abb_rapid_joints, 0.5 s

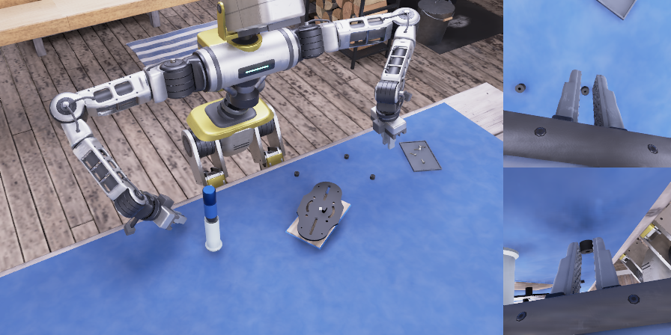R joints 101 95 -134 110 -58 64 72, 245 -330 793, -15 63 -76, -97 -24 0, 15. L joints 114 70 -124 125 81 -87 141, 351 338 883, 1 24 -97, 100 -5 0, 15. Torso joints 366. Base. Camera 1171 -601 1854, -65 36 -68, 48 88 0
T_ROB_R: MoveAbsJ [100.8,95.5,-134.0,109.7,-57.9,64.3,71.9], vmax, fine, tool0;
T_ROB_R: g_MoveTo 15.1;
T_ROB_L: MoveAbsJ [113.6,69.9,-124.3,124.6,80.7,-86.8,140.9], vmax, fine, tool0;
T_ROB_L: g_MoveTo 15.2;
Set_torso [365.9];
Set_base [0.0,0.0,0.0];

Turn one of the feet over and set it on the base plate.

T_ROB_R: MoveAbsJ [99.3,100.8,-121.9,119.5,-90.2,69.9,93.2], vmax, fine, tool0;
T_ROB_R: g_MoveTo 0.0;
T_ROB_L: MoveAbsJ [113.5,69.9,-124.4,124.6,80.5,-86.7,140.9], vmax, fine, tool0;
